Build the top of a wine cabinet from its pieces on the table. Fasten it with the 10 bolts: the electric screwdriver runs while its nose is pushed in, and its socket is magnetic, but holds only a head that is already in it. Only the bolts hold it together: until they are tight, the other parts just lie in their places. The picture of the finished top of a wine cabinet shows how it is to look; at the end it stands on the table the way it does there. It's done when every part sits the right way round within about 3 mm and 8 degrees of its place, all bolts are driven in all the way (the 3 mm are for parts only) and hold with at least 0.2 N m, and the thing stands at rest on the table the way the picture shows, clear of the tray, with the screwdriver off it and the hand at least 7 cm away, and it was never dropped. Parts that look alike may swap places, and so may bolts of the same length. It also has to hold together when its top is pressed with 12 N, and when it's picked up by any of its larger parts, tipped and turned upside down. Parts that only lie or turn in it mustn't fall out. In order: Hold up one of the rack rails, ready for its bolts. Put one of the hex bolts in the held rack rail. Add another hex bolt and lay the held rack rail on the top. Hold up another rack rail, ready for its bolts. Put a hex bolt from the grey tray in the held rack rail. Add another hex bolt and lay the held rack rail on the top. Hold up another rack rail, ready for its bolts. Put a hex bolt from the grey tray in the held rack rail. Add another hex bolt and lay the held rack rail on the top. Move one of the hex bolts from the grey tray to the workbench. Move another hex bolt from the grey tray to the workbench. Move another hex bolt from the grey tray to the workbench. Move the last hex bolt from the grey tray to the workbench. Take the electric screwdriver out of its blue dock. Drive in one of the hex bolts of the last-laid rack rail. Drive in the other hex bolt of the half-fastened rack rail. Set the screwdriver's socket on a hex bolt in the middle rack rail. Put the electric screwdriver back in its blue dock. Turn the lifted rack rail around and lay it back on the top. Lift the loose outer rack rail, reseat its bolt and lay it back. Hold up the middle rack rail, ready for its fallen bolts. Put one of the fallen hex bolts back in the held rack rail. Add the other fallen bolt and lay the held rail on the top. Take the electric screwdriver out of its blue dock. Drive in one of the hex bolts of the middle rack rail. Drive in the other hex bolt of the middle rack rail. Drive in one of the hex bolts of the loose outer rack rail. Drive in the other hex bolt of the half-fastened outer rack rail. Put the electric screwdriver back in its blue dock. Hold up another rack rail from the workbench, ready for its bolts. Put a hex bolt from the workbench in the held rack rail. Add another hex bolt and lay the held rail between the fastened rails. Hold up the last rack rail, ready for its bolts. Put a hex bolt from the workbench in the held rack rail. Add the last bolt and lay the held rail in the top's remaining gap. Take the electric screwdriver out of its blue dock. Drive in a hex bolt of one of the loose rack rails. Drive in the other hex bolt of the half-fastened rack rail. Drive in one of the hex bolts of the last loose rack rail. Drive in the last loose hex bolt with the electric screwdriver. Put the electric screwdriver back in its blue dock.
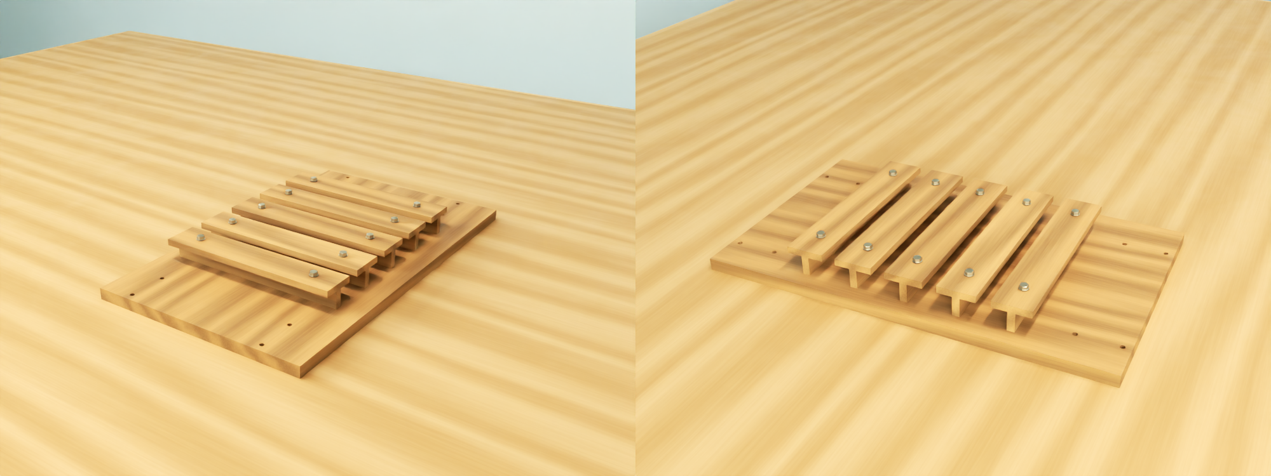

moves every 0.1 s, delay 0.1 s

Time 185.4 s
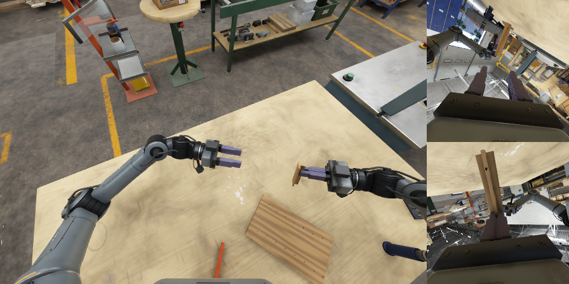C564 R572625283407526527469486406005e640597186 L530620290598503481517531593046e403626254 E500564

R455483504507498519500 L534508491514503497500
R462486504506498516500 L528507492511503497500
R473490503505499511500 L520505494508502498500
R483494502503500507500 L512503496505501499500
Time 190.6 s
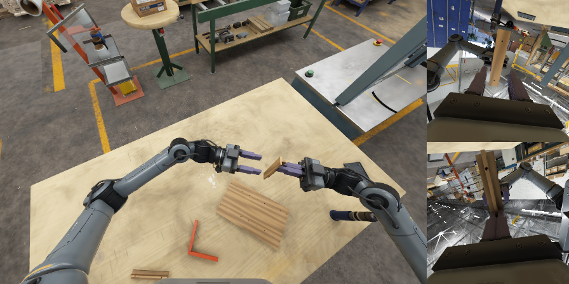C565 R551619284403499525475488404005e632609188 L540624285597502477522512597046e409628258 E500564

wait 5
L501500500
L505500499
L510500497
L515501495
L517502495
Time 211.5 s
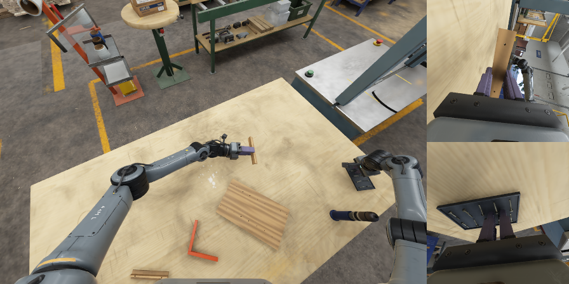C565 R695695298542591502490502599013e628610230 L550675318597524504524403502028e430621270 E500564

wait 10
R500502500500500500487
hold
hold
hold
hold
hold
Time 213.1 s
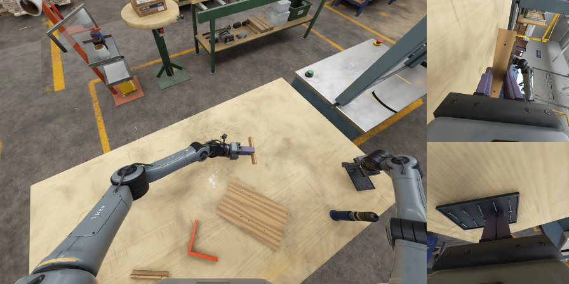C565 R695695298542591502490502599006e628610231 L550675318597524504524403501028e430621270 E500564

hold
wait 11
R499501499
R499499499
R498494499
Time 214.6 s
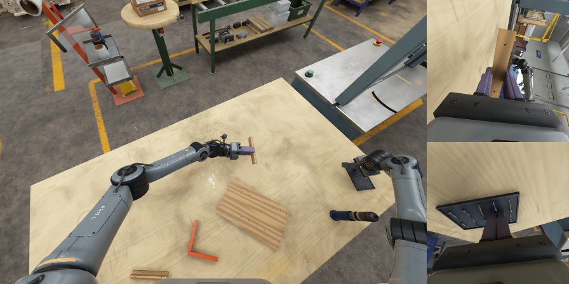C565 R695695298542591502490502599006e628610230 L549676318597524504524403502028e430621270 E500564

R496486500500498500500
R491481502500494500500
R480480503501488500500
R468481504502482501500
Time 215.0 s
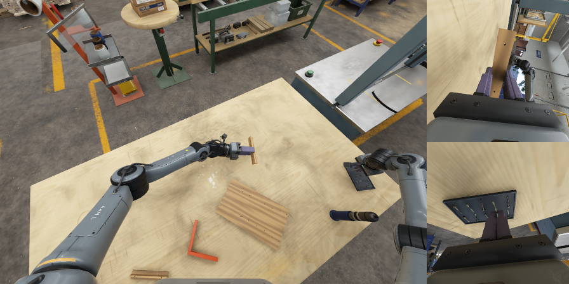C565 R691687299542591507480502598006e631609223 L550675318597524504524403501028e430621270 E500564

R458486504502476501500
R452491505502473501500
R448493506502471501500
R447492506502470501500e511479477
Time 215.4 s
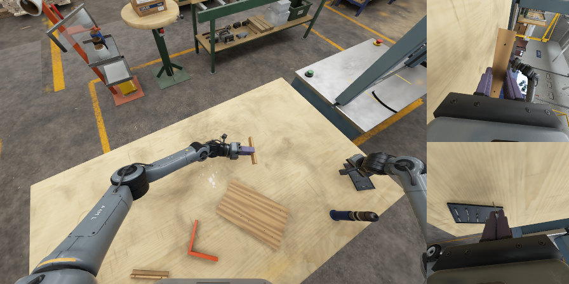C565 R670682301535590525444499583006e636604209 L549675318597524504524403502028e430621270 E500564

R446492506502471501500
R446492506502471501500
R446492506503470501500
R447492506503470501500
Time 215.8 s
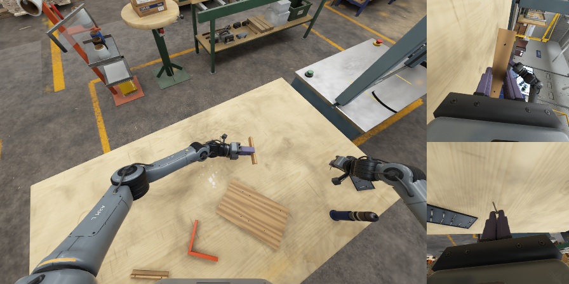C565 R647679304520589540414496550006e640596202 L549676318597524504524403502028e430621270 E500564

R447492505503471501500
R447492504503471501500
R446492503502470501500e502492503
R446492503502471501500
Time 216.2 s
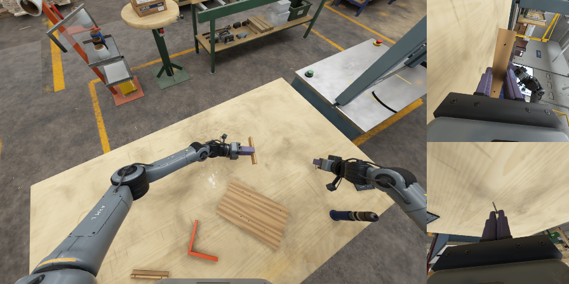C565 R622676306499588548400495508006e641592202 L549676318597524504524403502028e430621270 E500564

R447491504502471501500
R447492503502471501500
R447492503503471501500
R446492502503471501500
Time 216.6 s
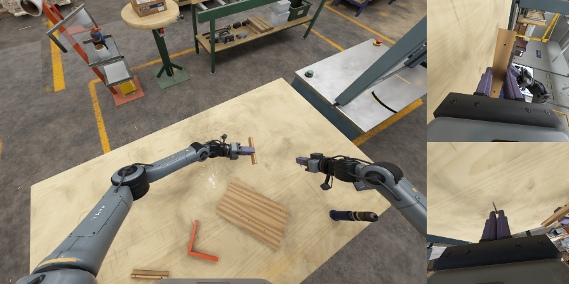C565 R598672308477586545407494464006e639596206 L550676318597524504524403502028e430622270 E500564

R446492501502471500500
R447492501502471500500
R447492502502471501500
R447492502502471501500
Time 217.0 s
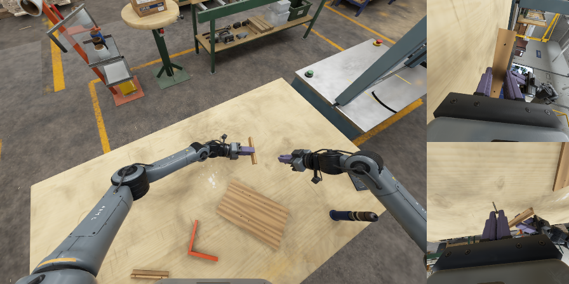C565 R574668308459585534432496427006e634606217 L550676318597524504524403502028e430622270 E500564

R448491501502471500500
R449491501502472500500e483506542
R450492500502472501500e486494545
R454494500502474501500e484491544
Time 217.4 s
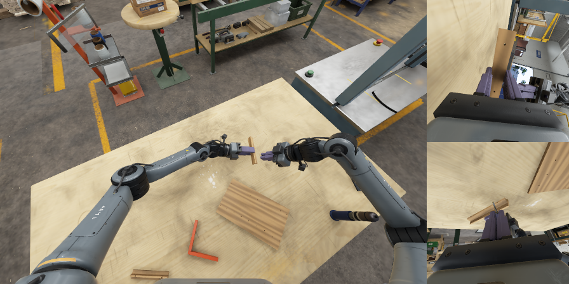C565 R550665308447583515470499405006e627609235 L550676318597524504524403502028e430622270 E500564

R461500500502478500500e484491537
R470507500501484500500e486492528
R481514499500491500500
R490516498500496500500e494502506
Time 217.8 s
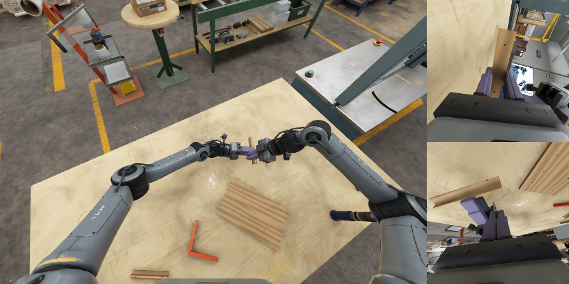C565 R536667308445583503495500400006e620607248 L549676318597524504524403501028e430621270 E500564

R495515498
R499510500
R500505500
hold
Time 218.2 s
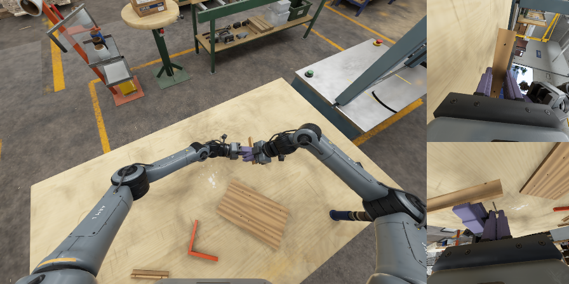C565 R535672308445583502496500400006e619608248 L549676318597524504524403502028e430621270 E500564

hold
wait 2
R500500500500499500500
hold
hold
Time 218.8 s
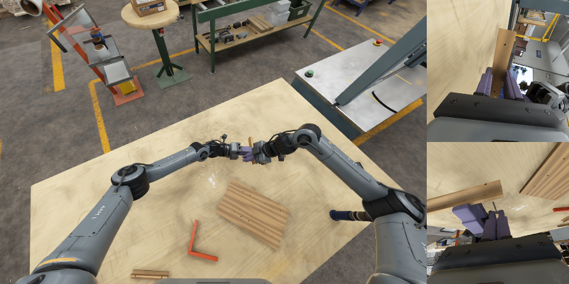C565 R535672307445583502497500400006e619608248 L550676318597524504524403502028e430621270 E500564

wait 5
R501501500
R503503501
R504504501
R504503501
R504502500
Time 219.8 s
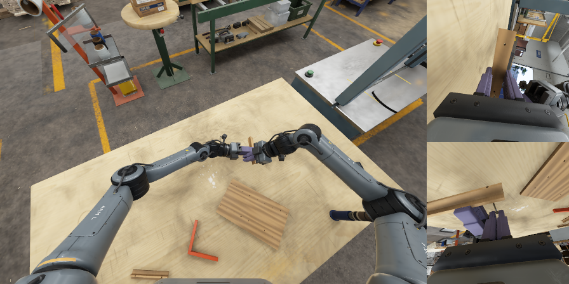C565 R536673308445583502497500400006e619608248 L550676318597524504524403502028e430621270 E500564

R504501500
R503500500
R502500500
R502501500
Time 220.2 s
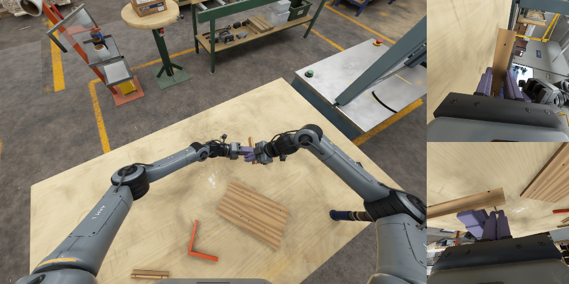C565 R538674308445583502497500400006e620608247 L550676318597524504524403502028e430621270 E500564

R502501500
R502501500
hold
hold
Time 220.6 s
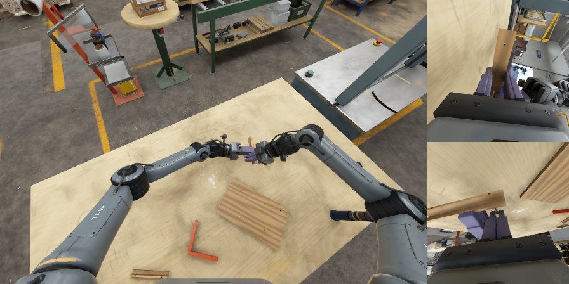C565 R539674308445583502497500400006e620608247 L550676318597524504524403502028e430621270 E500564

R500500500
hold
R501500500
R503501500
R505501500
R506501500
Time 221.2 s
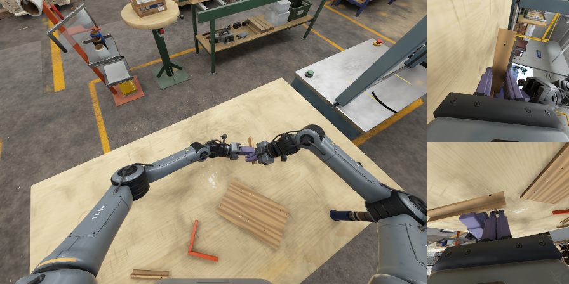C565 R540674308445583502497500400006e621607247 L550676318597524504524403501028e430621270 E500564

R506501501
R505501501
R504501500
hold
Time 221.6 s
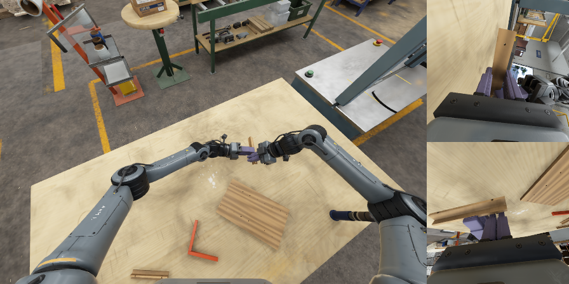C565 R542675308445583502497500400006e621607246 L550676318597524504524403502028e430621270 E500564

R501501500
hold
R500500500
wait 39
R500500500500500500514
R500500500500500500508
hold
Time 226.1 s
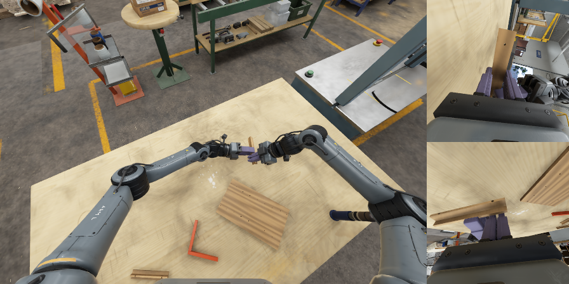C565 R542675308445583502497500400006e621607246 L550676318597524504524403501028e430621270 E500564

hold
hold
hold
hold
R501498500
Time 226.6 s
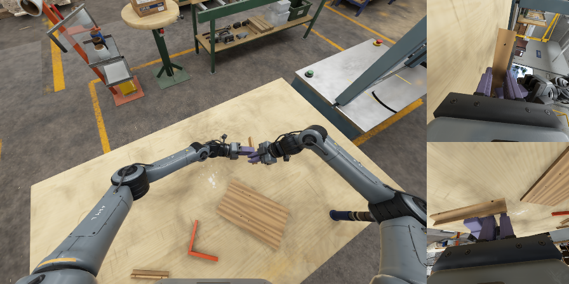C565 R542675308445583502497500400014e621607246 L550676318597524504524403502028e430621270 E500564

R501495500
R503488500500501500500
R507481500500503500500
R517480500500508500500
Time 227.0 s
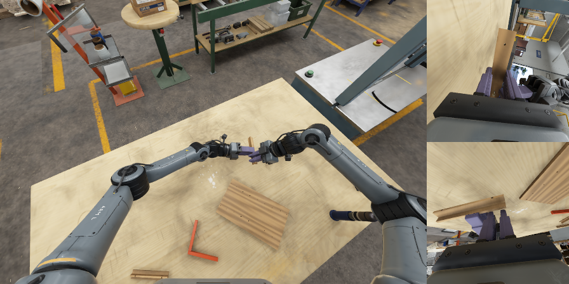C565 R544670308445583503495500400014e623605245 L549676318597524504524403502028e430621270 E500564

R528484500499515500500
R538493498498522500500
R546502497498527500500
R550507497498529500500
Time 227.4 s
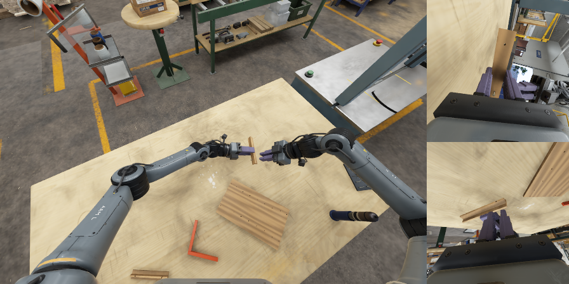C565 R560666308449584518464498407014e634598231 L550676318597524504524403501028e430621270 E500564

R552509497497530500500
R552509498498531500500
R553508498498531500500
R554508497498530500500
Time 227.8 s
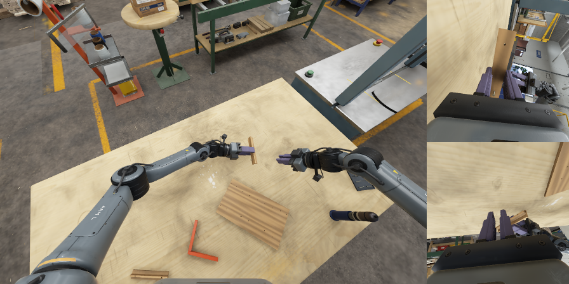C565 R584670307462585536426495433014e641586216 L550676318597524504524403502028e430621270 E500564

R554508497498530500500
R553509496498531499500
R553509496498531499500
R553509495498531500500
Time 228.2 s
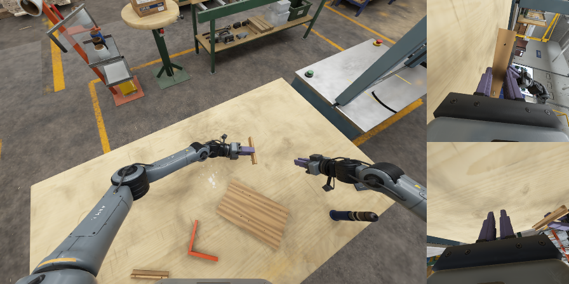C565 R608674305482586547403494475014e643575210 L549676318597524504524403502028e430621270 E500564

R553509494497531500500
R553508494497530499500
R554508494498530499500
R554508493498531500500
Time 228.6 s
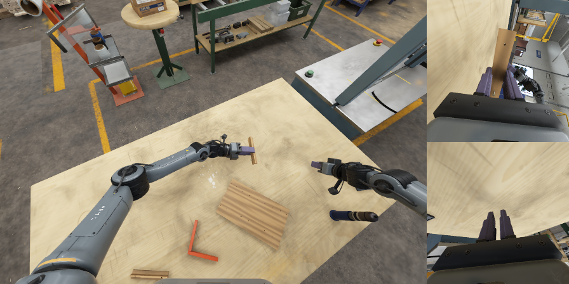C565 R633678302505588547403494522014e644571208 L549676318597524504524403502028e430621270 E500564

R553509492497531500500
R553509492497531499500
R553508492497531499500
R552508492498530499500
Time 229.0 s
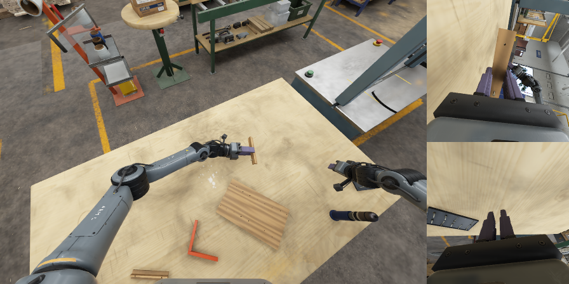C565 R657682298525590535424496565014e643575210 L549676318597524504524403502028e430621270 E500564

R552508492498530499500
R552509491497531500500
R551508492497531500500e493528519
R547508492497529499500
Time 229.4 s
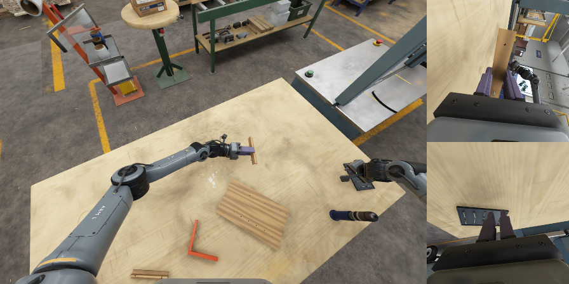C565 R680686293538591517462499592014e641586215 L550676318597524504524403502028e430622270 E500564

R543506493498526499500
R533505493498520499500
R522504495498513499500
R510502498499507500500
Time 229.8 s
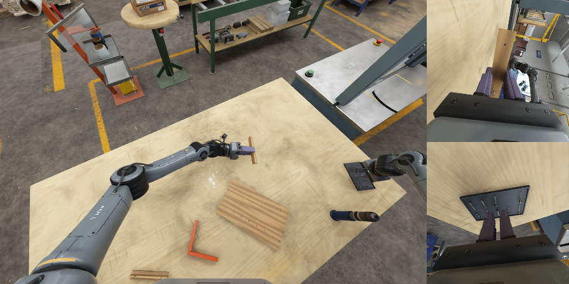C565 R695687290542591501492502600014e637595225 L550675318597524504524403501028e430621270 E500564

R503500500
hold
hold
hold
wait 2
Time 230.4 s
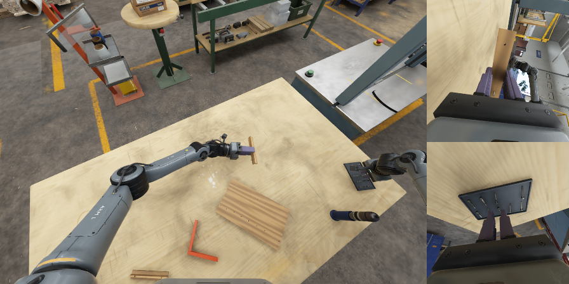C565 R696687290542591500494503600014e636595226 L550675318597524504524403502028e430621270 E500564

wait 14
R500503500500501500500
R500506500500502500500
R500510501500503500500
R500514501500504500500
R499513500500504500500
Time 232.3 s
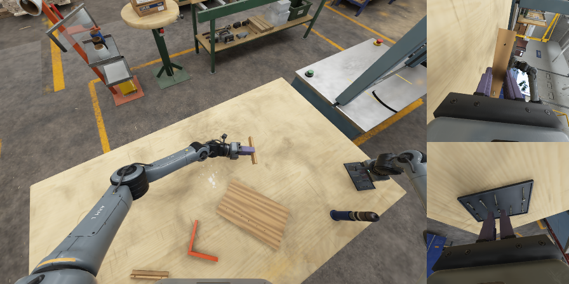C565 R696691290541591499497503600014e634598229 L550675318597524504524403502028e430621270 E500564

R499510499
R500507500
R501505500
hold
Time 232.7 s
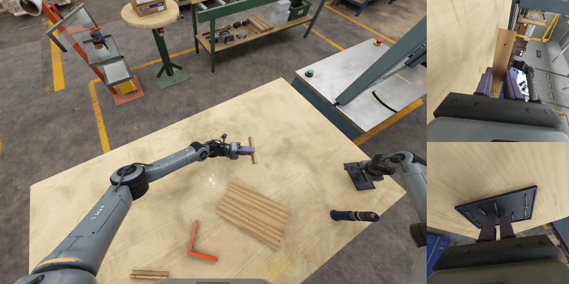C565 R696695290541591497500503600014e633600231 L550675318597524504524403502028e430621270 E500564

R500502500
hold
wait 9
R500502500500500499486
hold
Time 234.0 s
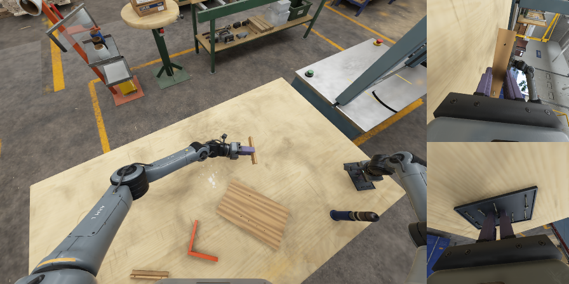C565 R696695290541591498500503600014e633600230 L550675318597524504524403502028e430621270 E500564

R500502500500500500500
hold
hold
hold
